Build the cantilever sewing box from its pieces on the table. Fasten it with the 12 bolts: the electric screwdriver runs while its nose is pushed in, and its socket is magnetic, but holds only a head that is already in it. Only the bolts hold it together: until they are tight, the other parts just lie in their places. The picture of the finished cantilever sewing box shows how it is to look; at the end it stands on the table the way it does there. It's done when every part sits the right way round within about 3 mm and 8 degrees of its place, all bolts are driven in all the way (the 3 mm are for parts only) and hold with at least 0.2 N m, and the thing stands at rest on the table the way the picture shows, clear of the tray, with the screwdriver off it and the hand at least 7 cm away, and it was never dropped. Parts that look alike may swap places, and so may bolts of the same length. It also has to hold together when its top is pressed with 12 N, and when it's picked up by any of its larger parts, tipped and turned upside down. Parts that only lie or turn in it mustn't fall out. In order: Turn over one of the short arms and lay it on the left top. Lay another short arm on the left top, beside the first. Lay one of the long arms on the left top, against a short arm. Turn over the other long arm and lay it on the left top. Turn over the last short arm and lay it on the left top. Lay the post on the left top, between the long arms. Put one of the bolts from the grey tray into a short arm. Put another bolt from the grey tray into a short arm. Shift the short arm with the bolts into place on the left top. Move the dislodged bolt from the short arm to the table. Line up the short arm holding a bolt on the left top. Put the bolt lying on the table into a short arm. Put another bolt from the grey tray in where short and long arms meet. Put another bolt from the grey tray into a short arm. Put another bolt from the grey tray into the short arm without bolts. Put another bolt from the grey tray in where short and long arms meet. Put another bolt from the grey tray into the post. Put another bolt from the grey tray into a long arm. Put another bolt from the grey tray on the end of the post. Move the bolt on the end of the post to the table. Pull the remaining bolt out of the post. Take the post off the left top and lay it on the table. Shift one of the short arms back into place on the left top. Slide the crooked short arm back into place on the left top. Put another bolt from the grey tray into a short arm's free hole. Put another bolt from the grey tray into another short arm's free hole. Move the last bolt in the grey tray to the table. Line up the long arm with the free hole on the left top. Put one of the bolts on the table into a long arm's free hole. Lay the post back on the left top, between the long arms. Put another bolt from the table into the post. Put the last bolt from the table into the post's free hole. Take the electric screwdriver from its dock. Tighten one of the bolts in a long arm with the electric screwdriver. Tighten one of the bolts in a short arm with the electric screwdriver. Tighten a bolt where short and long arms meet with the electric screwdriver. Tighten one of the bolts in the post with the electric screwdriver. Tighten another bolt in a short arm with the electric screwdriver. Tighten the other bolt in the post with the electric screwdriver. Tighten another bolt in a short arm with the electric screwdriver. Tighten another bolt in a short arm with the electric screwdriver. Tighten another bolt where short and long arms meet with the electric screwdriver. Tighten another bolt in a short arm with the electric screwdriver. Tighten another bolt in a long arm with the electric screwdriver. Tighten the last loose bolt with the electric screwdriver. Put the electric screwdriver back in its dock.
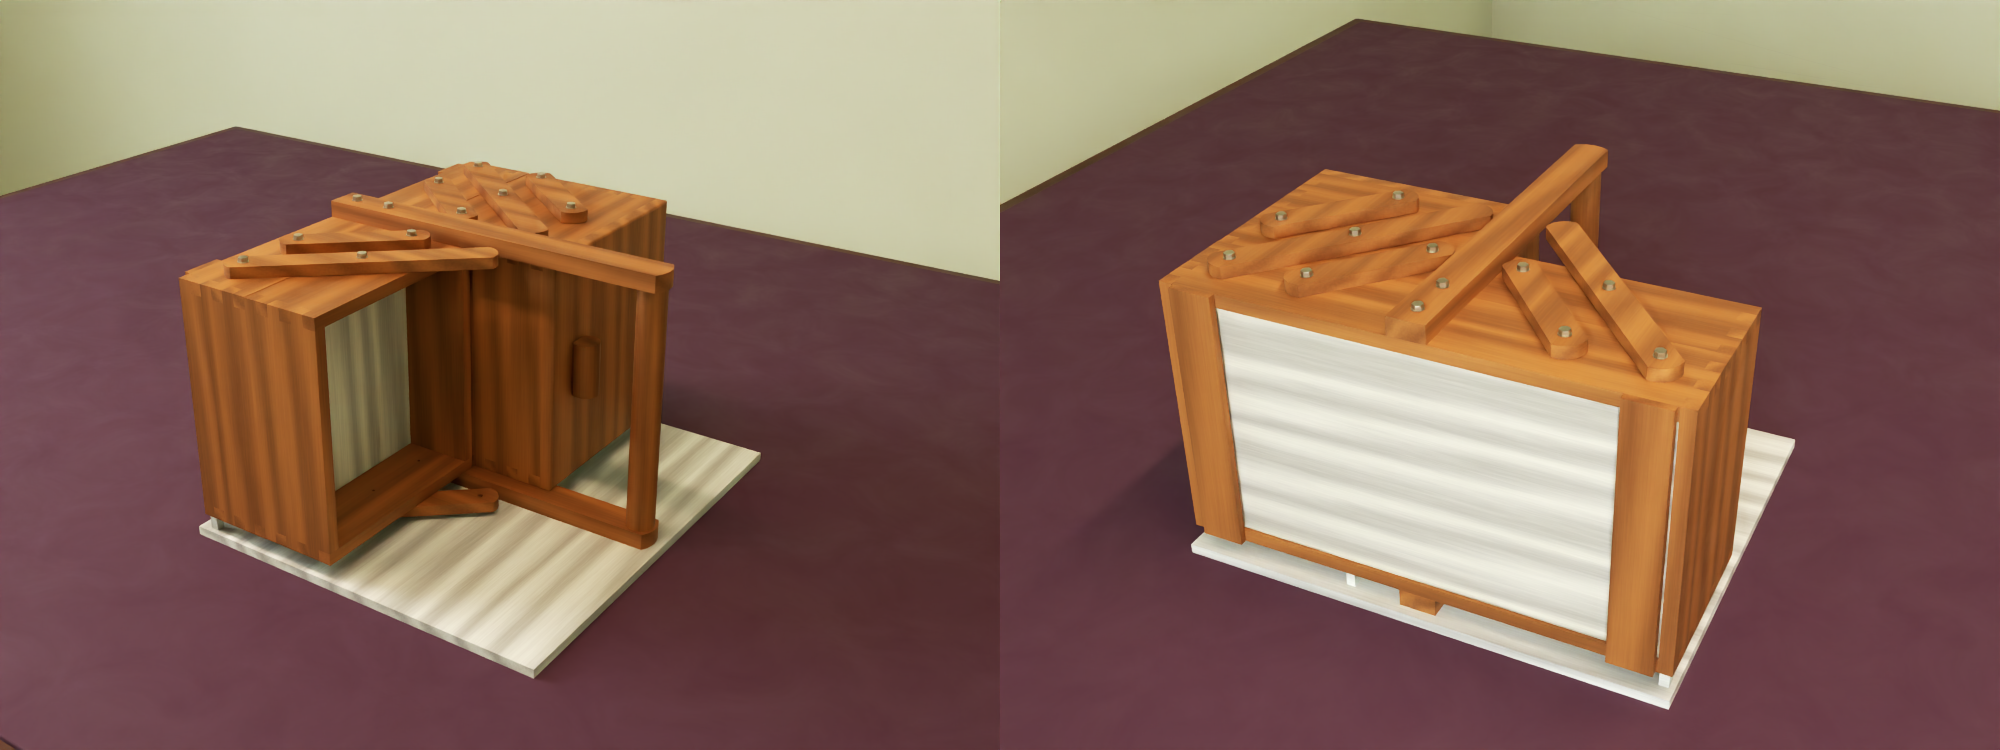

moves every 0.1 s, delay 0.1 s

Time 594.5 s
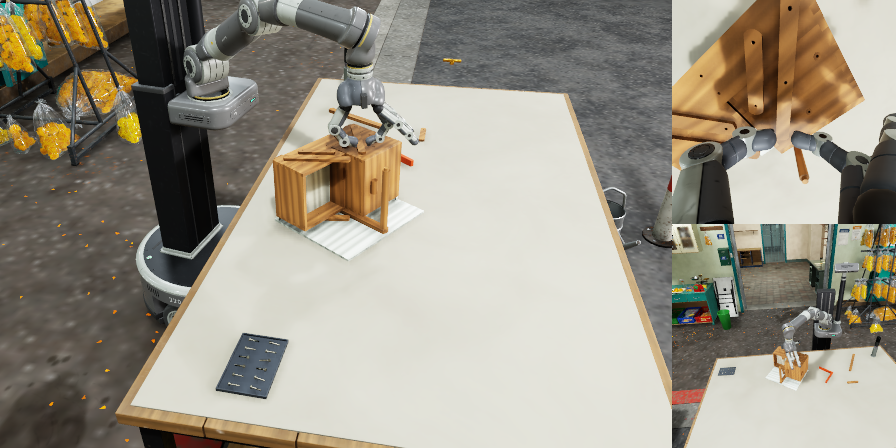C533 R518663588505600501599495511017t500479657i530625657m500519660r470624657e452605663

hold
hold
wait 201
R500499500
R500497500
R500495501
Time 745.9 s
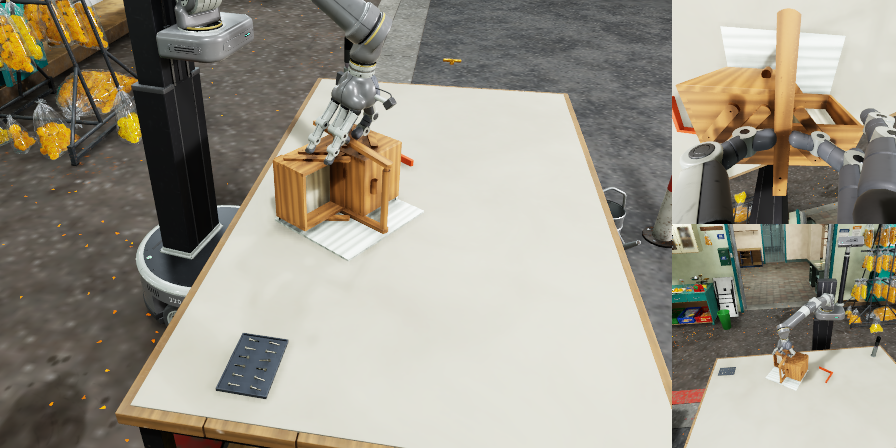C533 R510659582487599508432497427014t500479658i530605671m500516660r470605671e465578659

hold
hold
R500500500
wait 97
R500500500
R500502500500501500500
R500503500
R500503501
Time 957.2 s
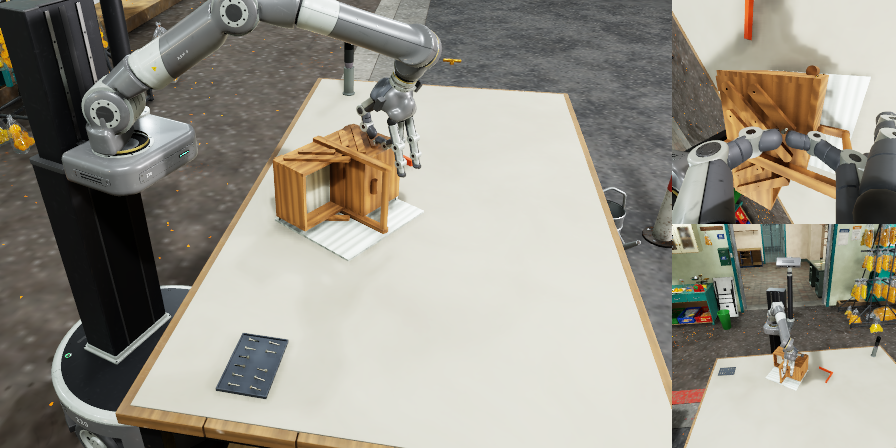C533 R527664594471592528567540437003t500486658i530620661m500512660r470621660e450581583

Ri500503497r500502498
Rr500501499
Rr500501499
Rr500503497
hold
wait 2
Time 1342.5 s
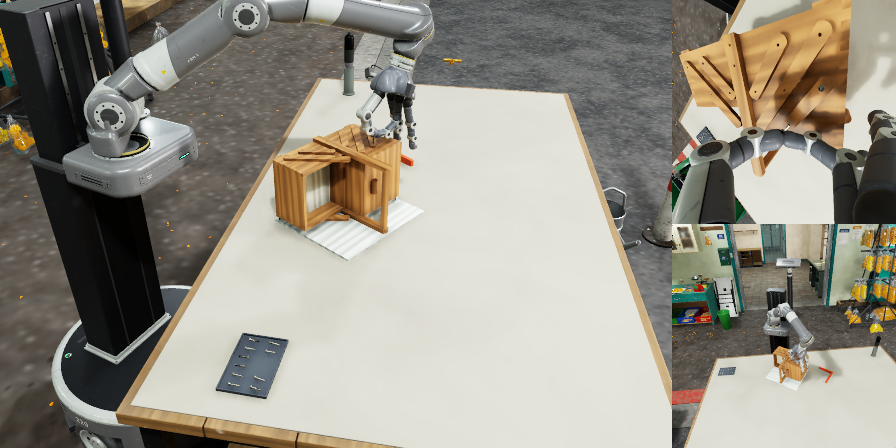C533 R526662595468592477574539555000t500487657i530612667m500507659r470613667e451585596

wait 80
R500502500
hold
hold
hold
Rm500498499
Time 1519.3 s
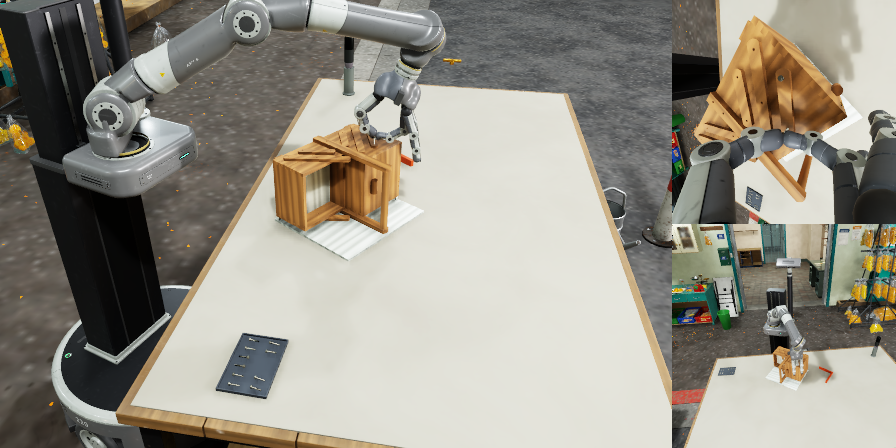C533 R527663596463593503593537495000t500488658i530613666m500508660r470613667e453588590

R500503500
R500501500
hold
hold
hold
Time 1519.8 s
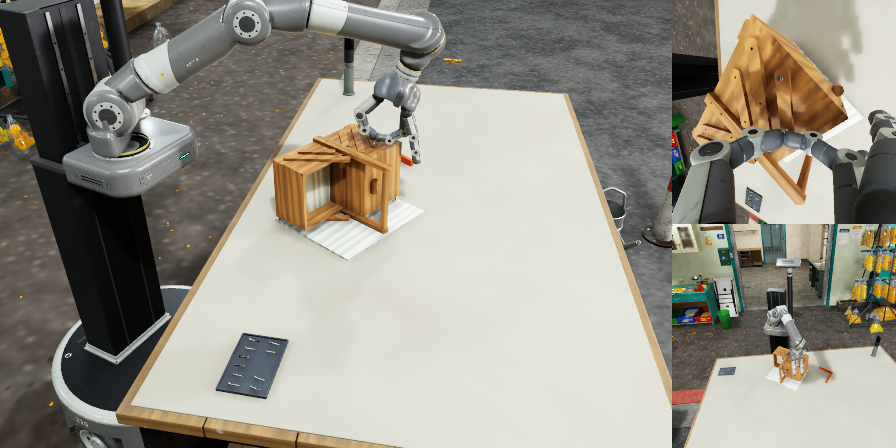C533 R527664596463593503593537495000t500488658i530613666m500508660r470613667e453588590

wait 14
Rt500501500m500499500
Rt500499500m500501500
Rt500498500m500502500
Rt500497500m500503500
Rt500498500i500504497m500503500r500504497
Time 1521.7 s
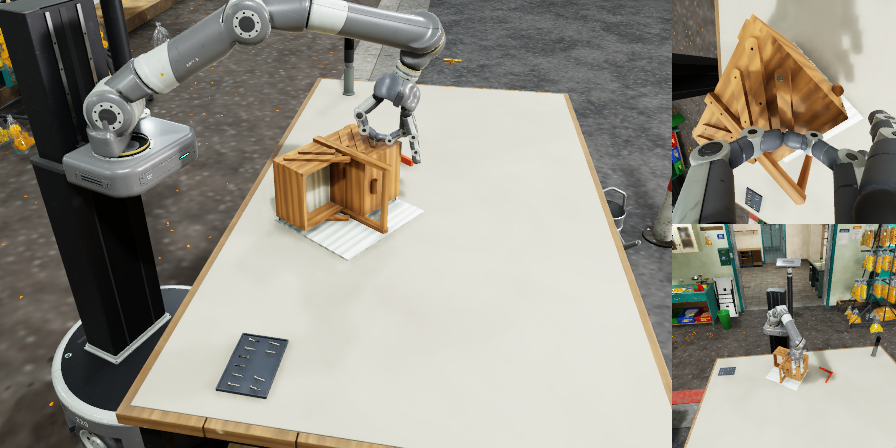C533 R527664596463593503593537495000t500487658i530613666m500509660r470613667e453588590

Ri500508494r500508494
Ri500509493m500502500r500509493
Ri500508494r500508494
Ri500505496r500505496
Rr500503497
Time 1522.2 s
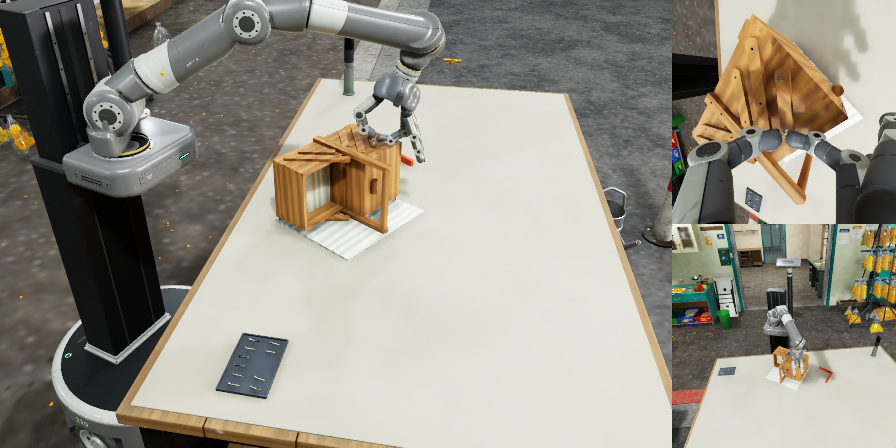C533 R527664596463593503593537495004t500485658i530623658m500512660r470623659e453588590

hold
Ri500502498
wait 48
Rt500498500m500502500
R500499500
R501497500m500501500
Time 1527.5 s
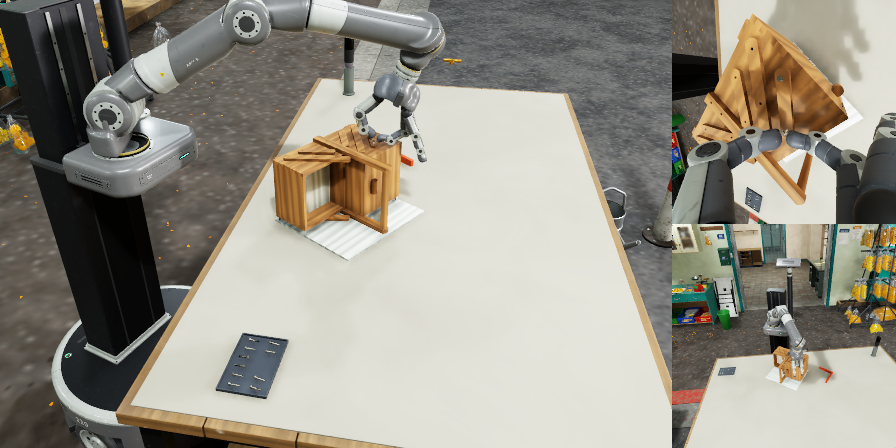C533 R527664596463593503593537495005t500485658i530623659m500513660r470624657e453588590

R501496500
R501495500
R501493499
R500491499
R500493500
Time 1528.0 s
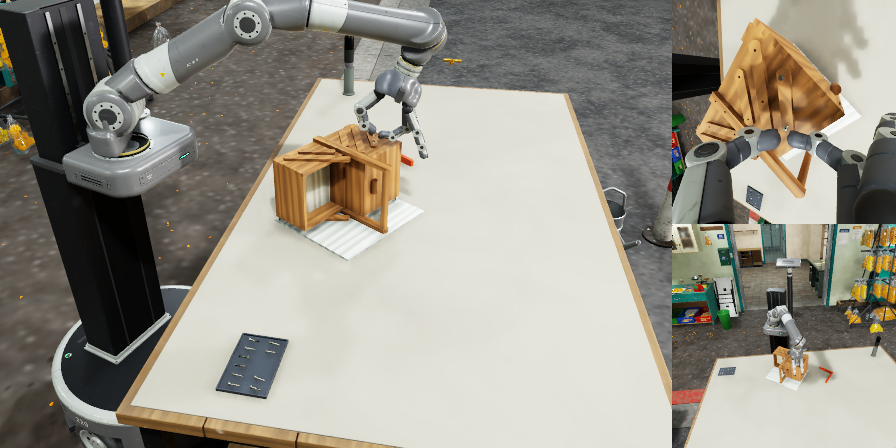C533 R527661596463593503593537495007t500484658i530623659m500514660r470624657e454589590

hold
R500500500
hold
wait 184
R500499500
R499498499
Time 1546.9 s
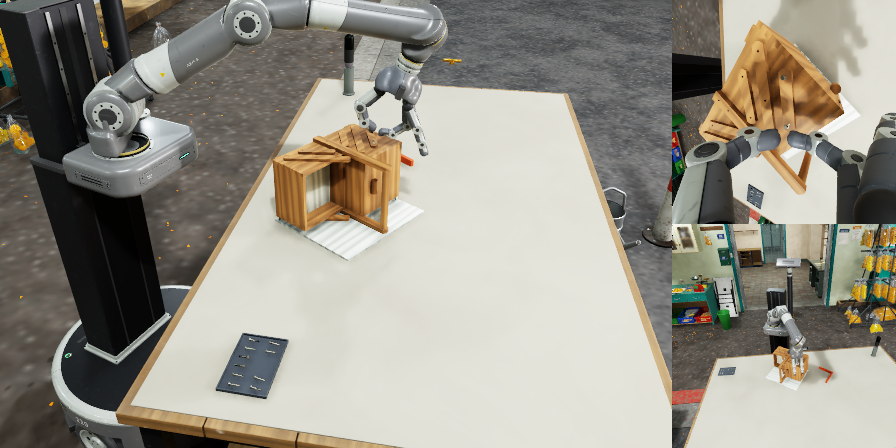C533 R527659596463593503593537495007t500484658i530623659m500514660r470624657e454589590

R499494499
R500489499500501500500
R499483498
R497479494500502500500t500501500i500502498m500499500
R493479486500505499500i500503497
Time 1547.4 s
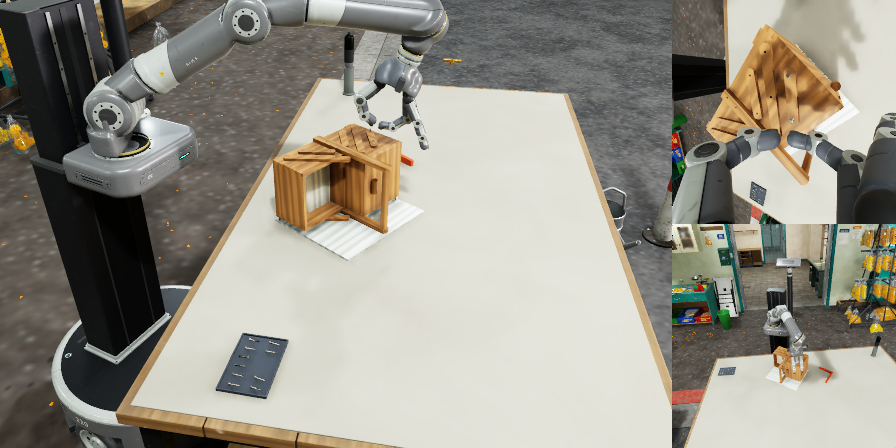C533 R527654595463593503593537494007t500484658i530623659m500514660r470624657e453588590

R489483477500507497500
R485490467500510496500
R483495460499513496500
R482500455499514495500
R482503454498514495500
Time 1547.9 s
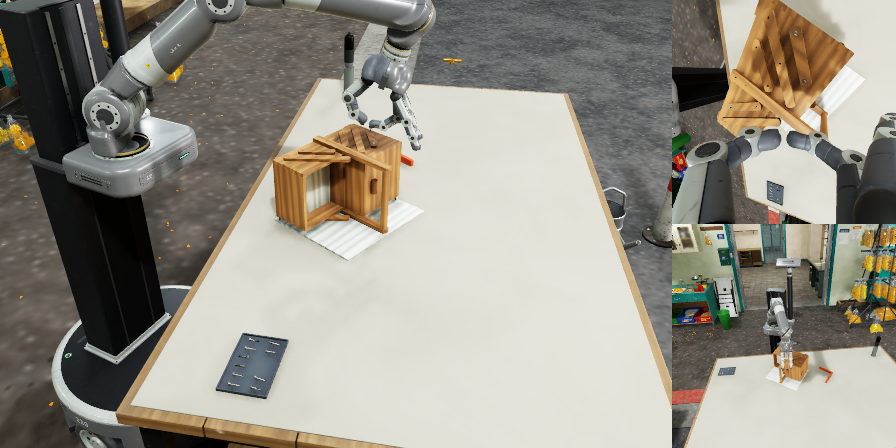C533 R520647578471595509592531476006t500484658i530623659m500513660r470624657e443574583

R481505454498514495500
R481508456498514495500
R482511458498514495500
R483514458497514495500
R483516459497513496500
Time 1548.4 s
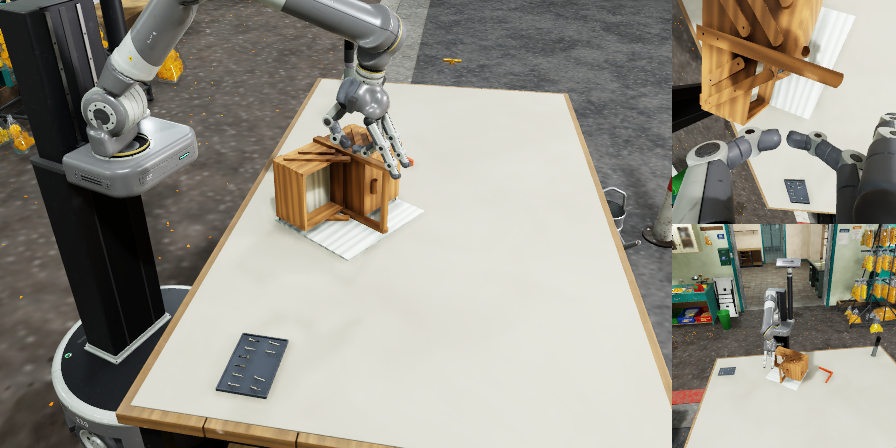C533 R510652553483598511584521451006t500484658i530623659m500513660r470624657e430563575

R483517459497513496500
R484519459497513495500
R484520458497513494500
R483520458496513494500
R482520458496513494500
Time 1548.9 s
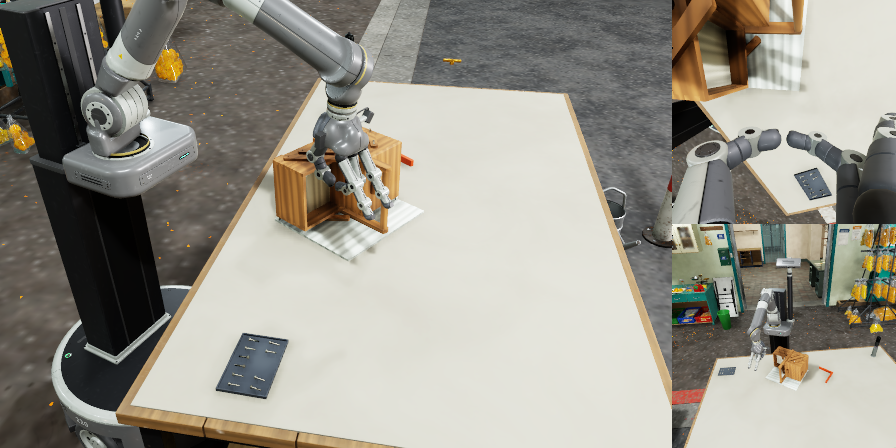C533 R501663530494599509570510429006t500484658i530623659m500513660r470624657e424559569

R482520460496513494500
R482519459496514494500
R482519459496514494500
R482520458496513494500
R482521459497513495500
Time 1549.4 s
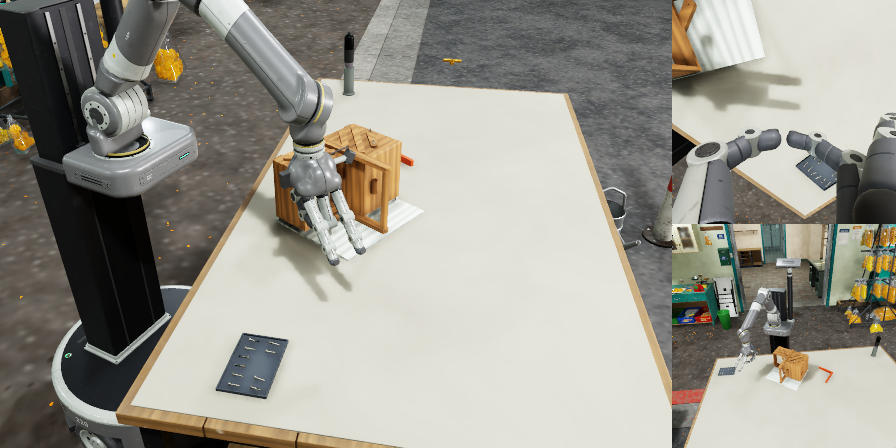C533 R490674506507600502550498413006t500484658i530623659m500513660r470624657e420559563

R482522459498514496500
R483521459498513496500
R484520459498513496500
R484520459498513497500
R483520459498513497500
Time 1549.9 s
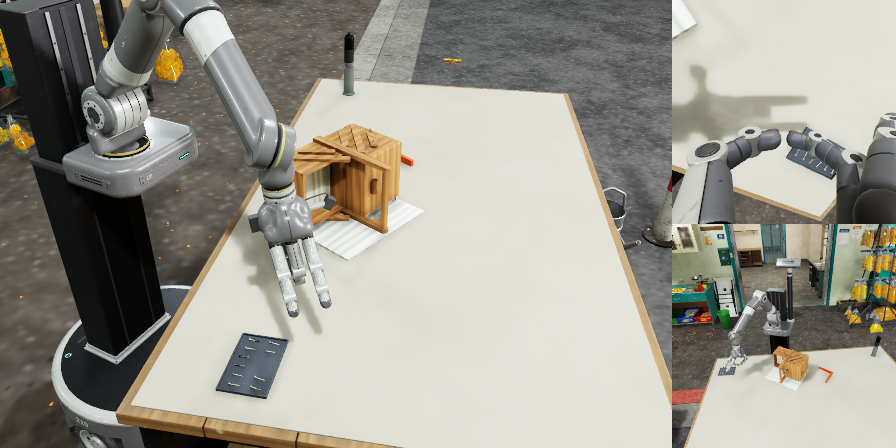C533 R481686483513599496525493403006t500484658i530623659m500513660r470624657e421563553

R483520460498514497500
R484519460498514497500
R485519460498513497500
R484520460498513497500
R485520461498513497500
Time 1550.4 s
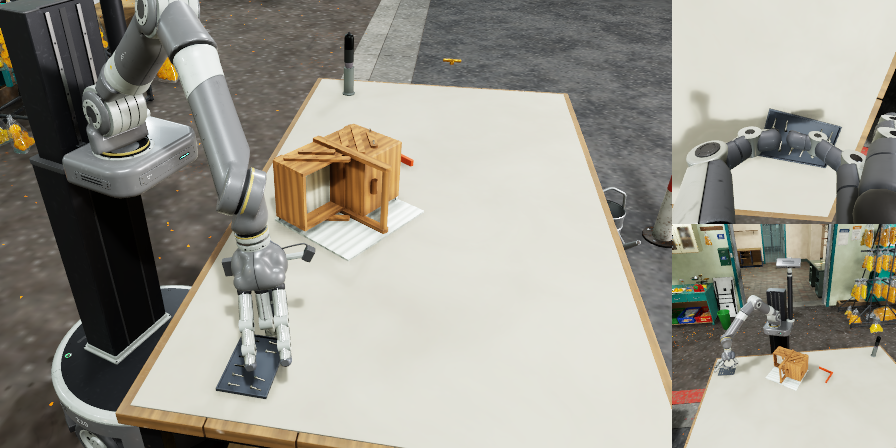C533 R471697460516598490499490401006t500484658i530623659m500513660r470624657e423572540

R487519465498512497500
R489517472498509498500
R491514479498507499500
R495509487498504499500
R497506494498502499500
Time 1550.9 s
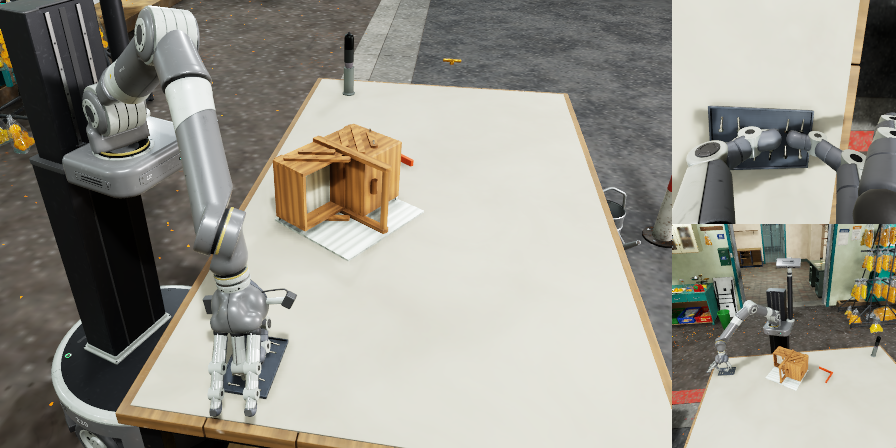C533 R465707443517597484480488403006t500484658i530623659m500513660r470624657e423581530

hold
R500501500
hold
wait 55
R500501501
R500504501
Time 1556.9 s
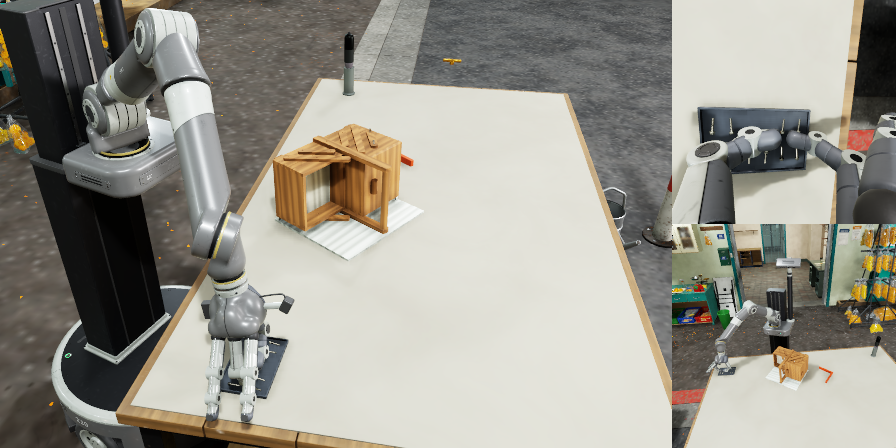C533 R464708442518597483479486403006t500484658i530623659m500513660r470624657e423582529

R500505501
R499505500
R499504500
R500504500
R500503500
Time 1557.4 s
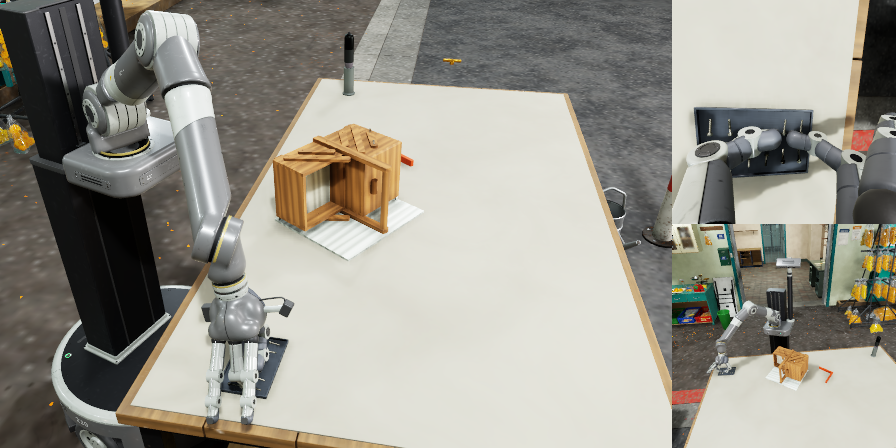C533 R464710443518597483479486403006t500484658i530623659m500513660r470624657e424583528

R500503500
R500502500
R500502500
R500503500
R500504500
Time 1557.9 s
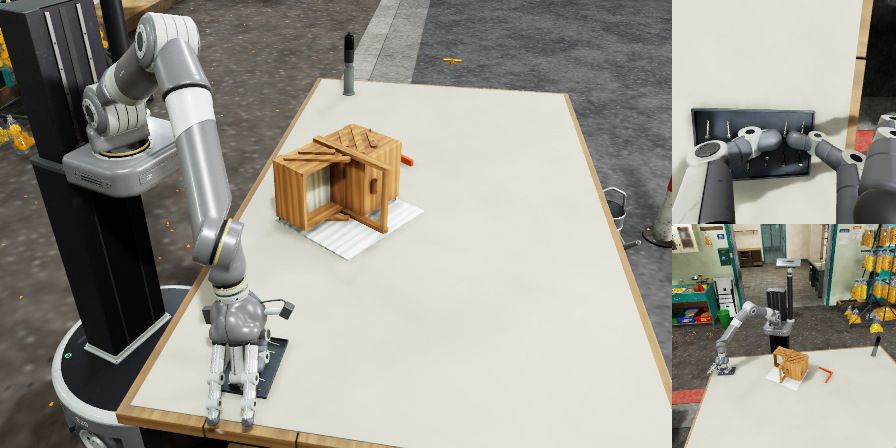C533 R464711443518597483479486403005t500485657i530623659m500513660r470624657e424584528

Rt500499501
R500500500
Rt500498502
Rt500498502
hold
Rt500498502
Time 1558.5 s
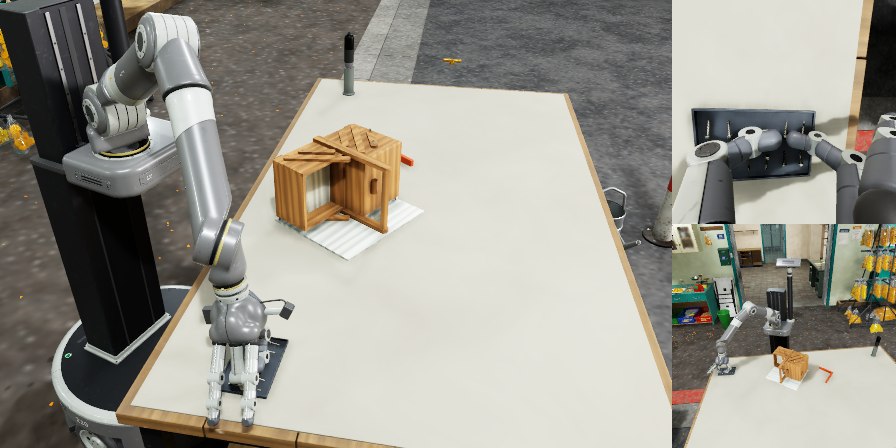C533 R464711443518597483479486403005t500485657i530623659m500513660r470624657e424584528

hold
Rt500498502
hold
hold
hold
Rt500498502
hold
hold
Rt500497502
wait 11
R501501502t500497502
Rt500504501i500502498m500495500
Rt500505500
R501501501m500495500
Rt500505500m500496500
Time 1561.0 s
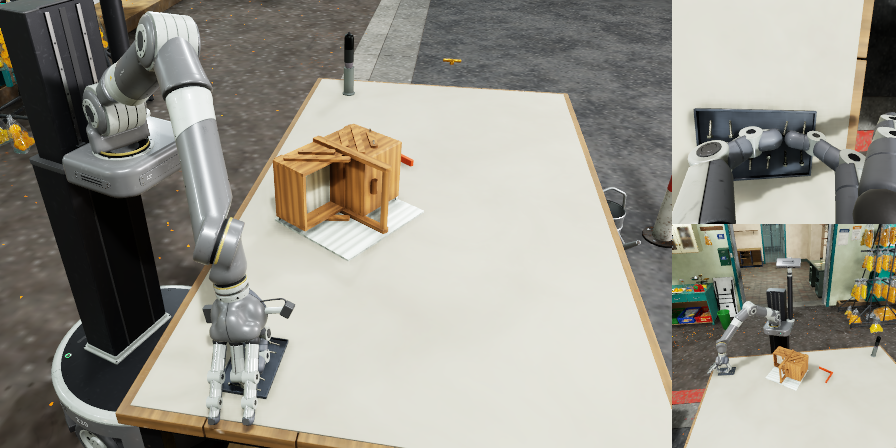C533 R464711443518597483479487403000t500487658i530622660m500510660r470624657e424583528

Rt500501499i500502498m500497498r500499501
Rt500501498i500499501m500496497r500493506
Ri500496503
R500499500i500495504r500492506
R500496500r500492506
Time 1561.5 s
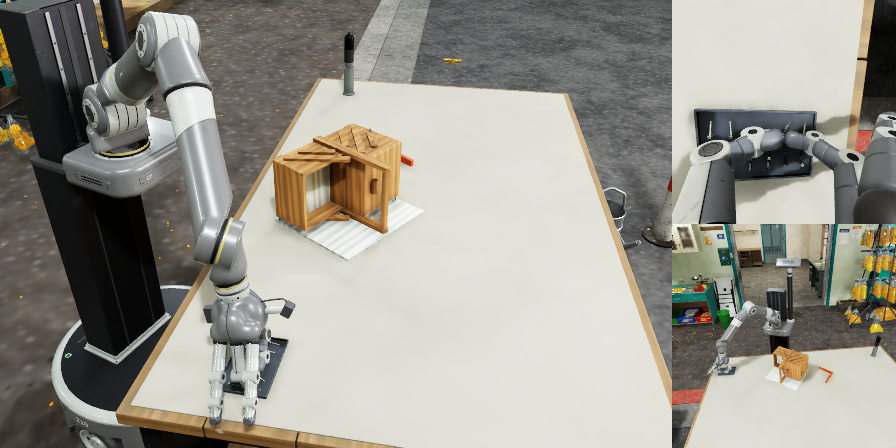C533 R465711443518597483479486403000t500487658i530620662m500510660r470620661e424583528

R500494500i500494504m500496498r500492506
R500492500r500492505
R500489500i500495503r500493504
R500488500t500502499i500495503r500495503
R500489500i500494503
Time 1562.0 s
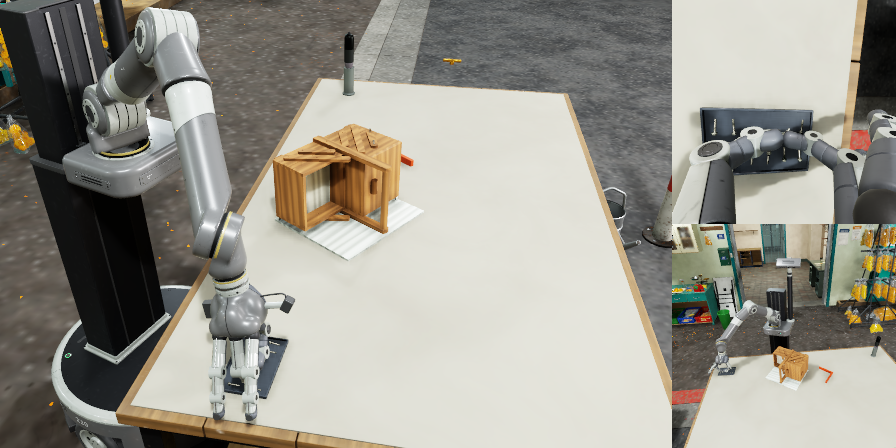C533 R465708443518597482479486403000t500487658i530611667m500508659r470608669e423582530

R500493500i500495503
R500497500r500499501
hold
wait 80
Ri500501499m500498499r500501499
R501499501500499500500i500502499r500502498
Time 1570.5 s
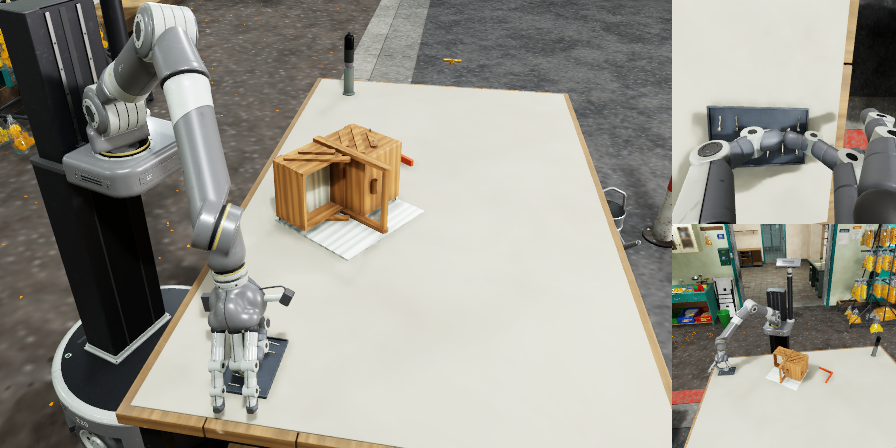C533 R464704443518597483479486403000t500487658i530605671m500508659r470606671e423580531

R501496503500498500500i500503498r500503498
R502493507501495501500i500504498r500504498
R505489515502488502500t500501499i500503498r500504498
R508485523502482502500i500503498
R511482532502477503500
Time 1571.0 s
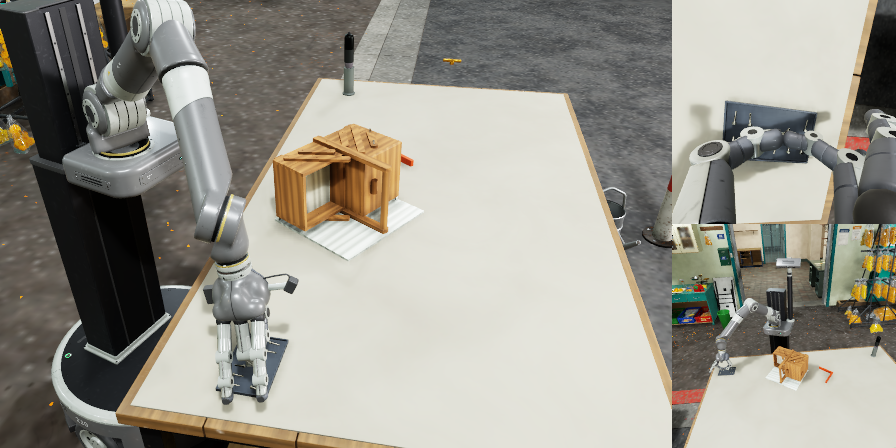C533 R466701448518597487493488401000t500487658i530610668m500508659r470610668e422578532

R513480537502472504500i500502499m500499500r500501499
R514479539502470505500r500502499
R513479540502469506500i500501499
R514480541501469506500r500501499
R514482541501469506500r500501499
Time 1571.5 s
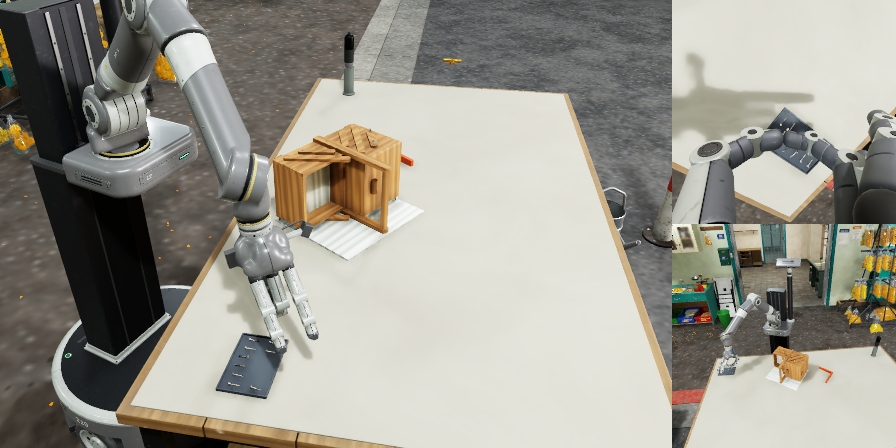C533 R474689470514599498547492412000t500487658i530612667m500509659r470613667e418568540

R513482541500469506500
R512481541500469506500i500501500r500501499
R512479542499469505500
R512479542499469504500
R512479541499469504500
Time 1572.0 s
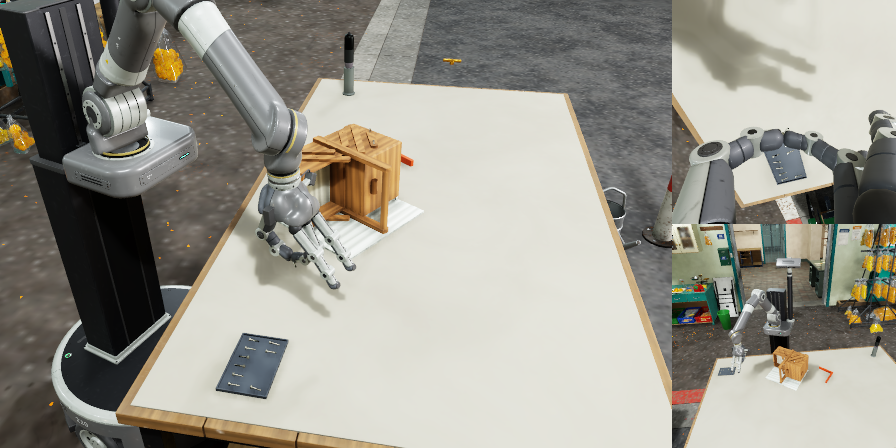C533 R481679494504600501589497455000t500487658i530613666m500509659r470613666e416561551

R513480542499469503500
R514481543499469502500
R514481542500469501500
R514481542501469501500
R514480541500469500500
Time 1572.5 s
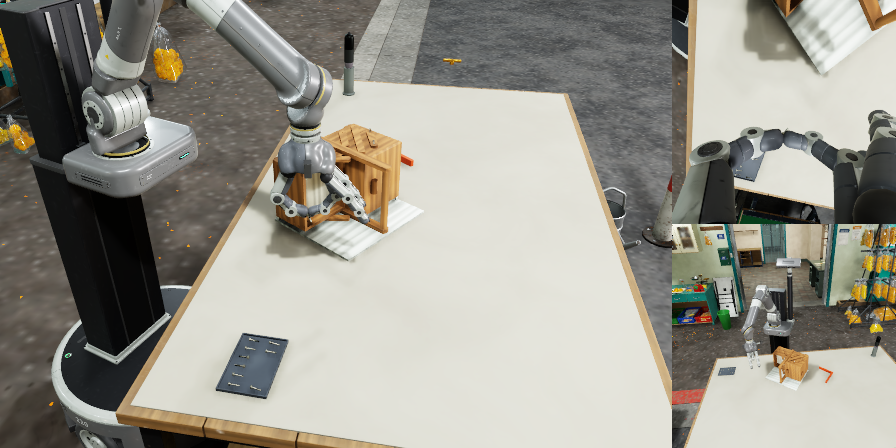C533 R488667518500600500599500514000t500487658i530613666m500509659r470613666e411555561

R513480540500470500500
R513481541501470501500
R513482541500469501500
R514484542499469501500
R513487543499470502500
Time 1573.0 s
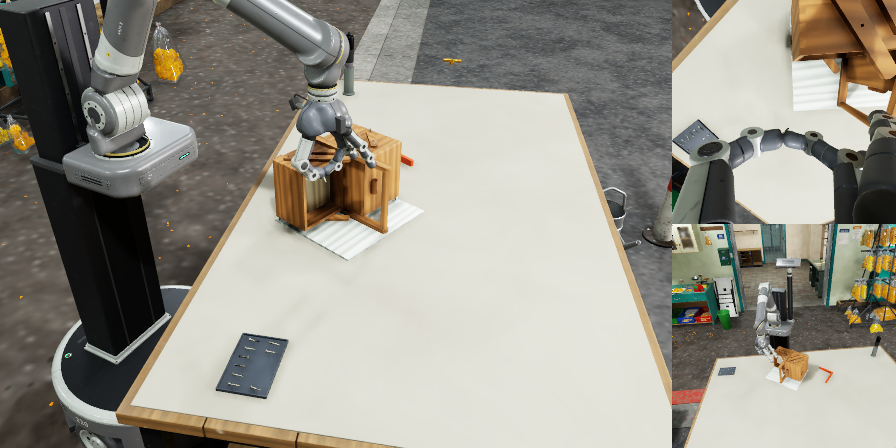C533 R495657541499600500573501569000t500487658i530613666m500509659r470613666e408551568

R513491542497470503500
R513493542495470503500
R513493543494470502500
R513493542493470502500
R512493541492471501500
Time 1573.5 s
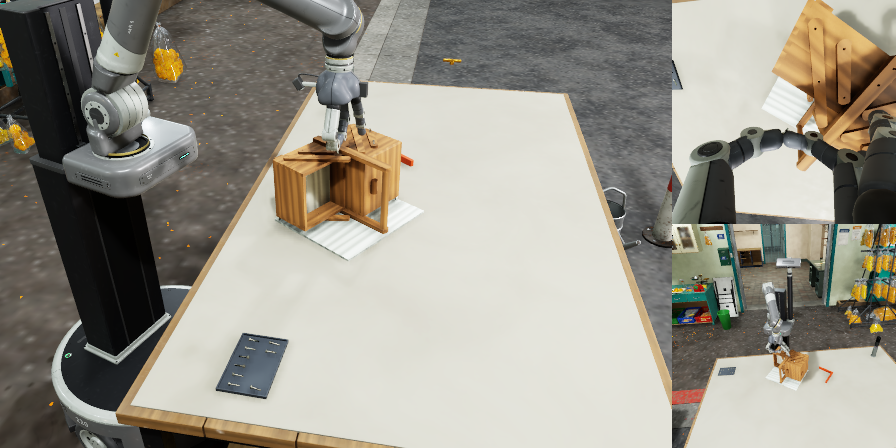C533 R502652564497599490522511597000t500487658i530613666m500509659r470613666e410551574

R513493542492471500500
R513493543492470499500
R512493542492470498500
R510494541493471497500
R510497540493471497500
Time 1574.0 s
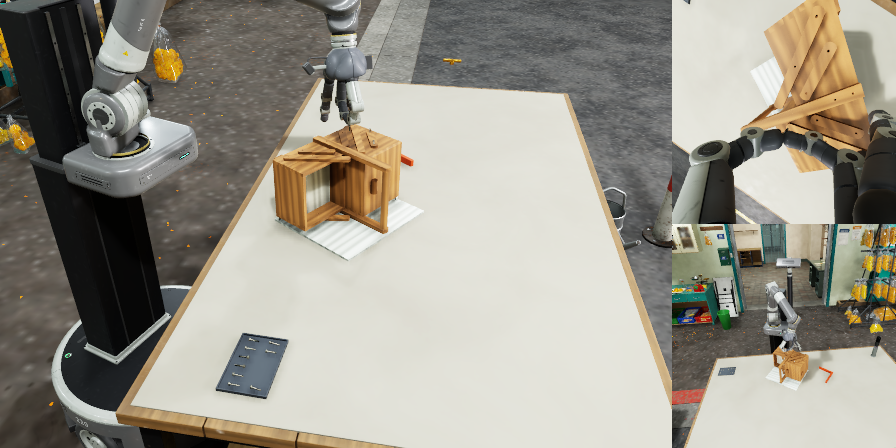C533 R510648587509597475465526590000t500487658i530613667m500509659r470613666e412551582

R509501535494474496500
R508509529496478496500
R506516521497483497500
R504523513498490498500
R502524507500496499500
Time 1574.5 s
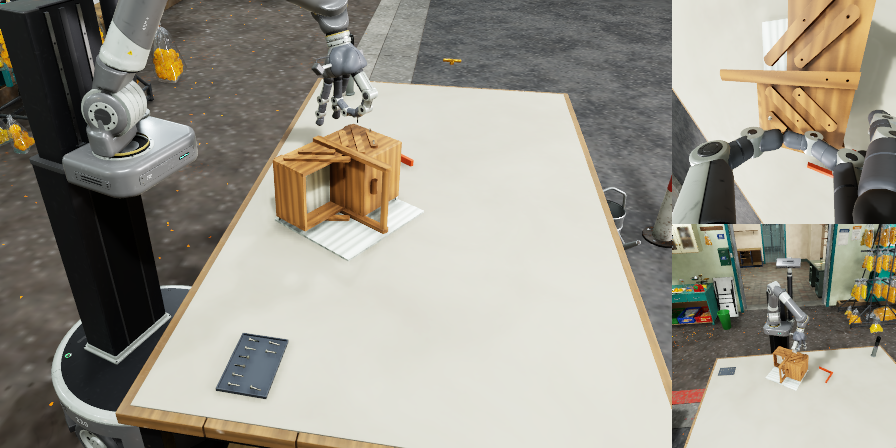C533 R514653603525593473434537565000t500487658i530613666m500509659r470613666e412551586

R500519503501498499500
R500512500
hold
R500501499
hold
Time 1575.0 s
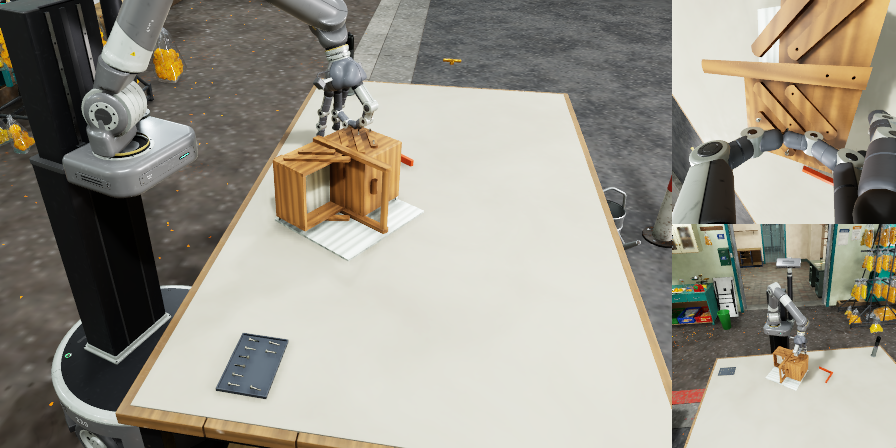C533 R515660604527593474432537564000t500487658i530613666m500509659r470613666e415553586

hold
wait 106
R500501500
R499503500
R498505499
hold
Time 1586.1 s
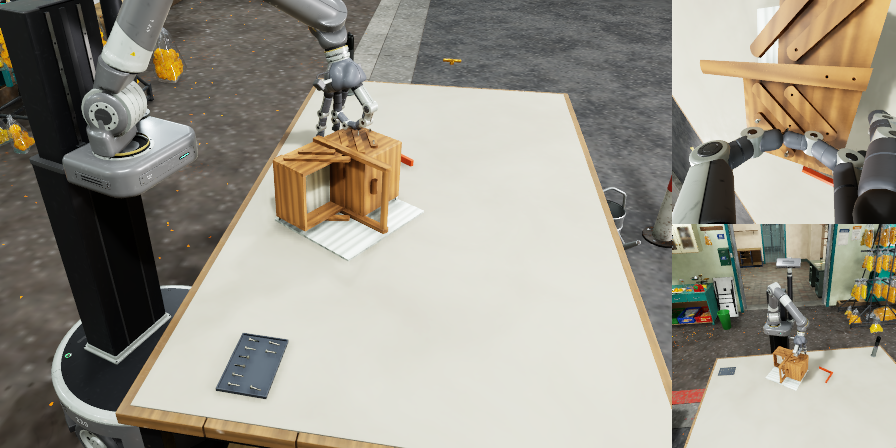C533 R515661604527593474432537564000t500487658i530613666m500509659r470613666e415553586

R499501500
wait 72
R500501500
R500502500
R500503499
hold
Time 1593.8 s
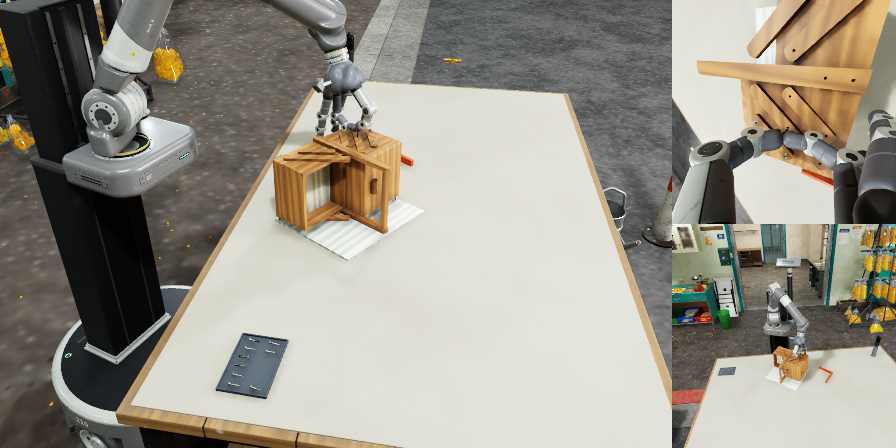C533 R514662604527593474432537564000t500487658i530613667m500509659r470613666e416553586

R500500500
hold
hold
hold
hold
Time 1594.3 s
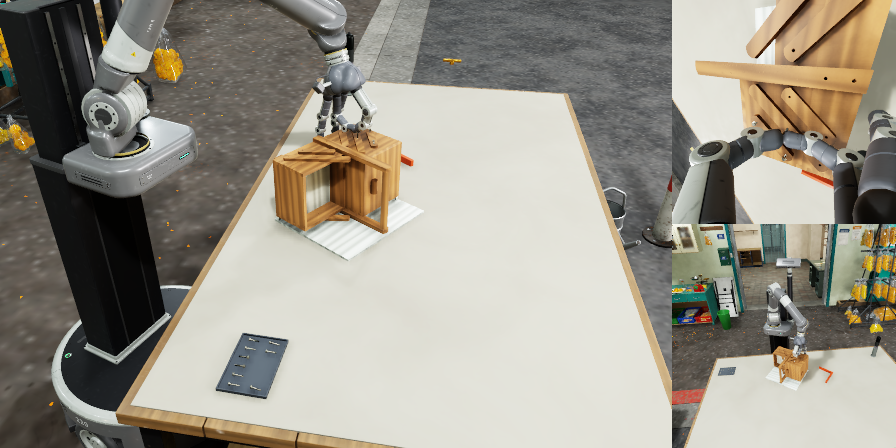C533 R514663604527593474432537564000t500487657i530613666m500508659r470613666e416553586

hold
hold
hold
hold
hold
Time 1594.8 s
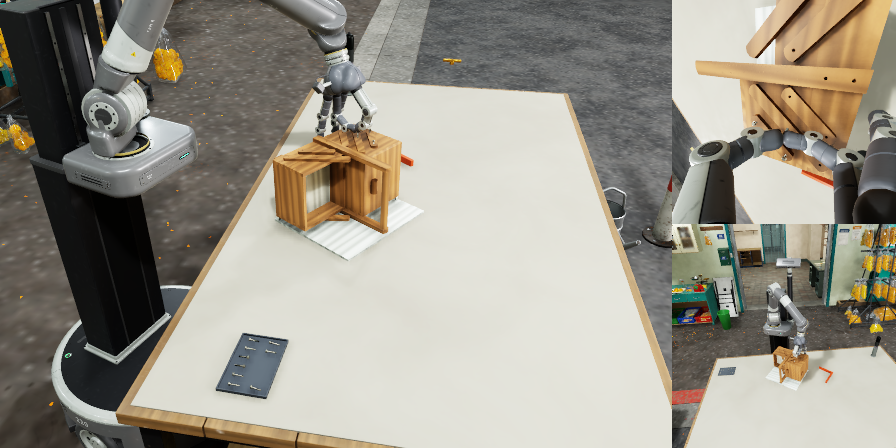C533 R514663604527593474432537564000t500487657i530613666m500508659r470613666e416553586

hold
hold
hold
hold
hold
